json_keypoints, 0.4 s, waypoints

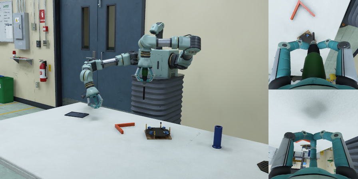R 541 -161 79, 0 46 -89, -94 30 15, 0, tips 0 -7 133, 7 4 133, -6 4 133. L 493 183 296, 0 -1 -100, -81 -59 0, 23, tips 0 20 131, 15 -11 132, -19 -7 132. Base. Camera 1810 1041 538, -80 -57 -18, -58 81 3
{"right": {"points": [540.7, -216.0, 185.5, 550.3, -163.6, 77.5, 531.5, -157.6, 80.6], "thumb": [0.0, -7.4, 132.6], "index": [7.2, 3.9, 132.8], "middle": [-6.5, 4.2, 132.7]}, "left": {"points": [492.5, 184.0, 416.4, 475.2, 170.2, 296.5, 510.3, 195.7, 296.3], "thumb": [0.0, 20.3, 131.2], "index": [15.3, -10.7, 131.5], "middle": [-18.8, -7.0, 132.4]}, "base": [0.0, 0.0, 0.000]}

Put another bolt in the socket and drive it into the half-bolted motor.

{"right": {"points": [520.8, -104.4, 179.2, 530.8, -9.1, 106.3, 510.8, -9.5, 105.7], "thumb": [0.0, -3.7, 130.3], "index": [2.1, 1.0, 129.4], "middle": [-2.0, 1.2, 129.3]}, "left": {"points": [492.5, 184.1, 417.2, 481.1, 174.7, 297.3, 504.3, 191.4, 297.2], "thumb": [1.0, 5.3, 121.3], "index": [-4.7, 3.3, 113.5], "middle": [0.3, 2.9, 117.4]}, "base": [0.0, -0.1, 0.000]}
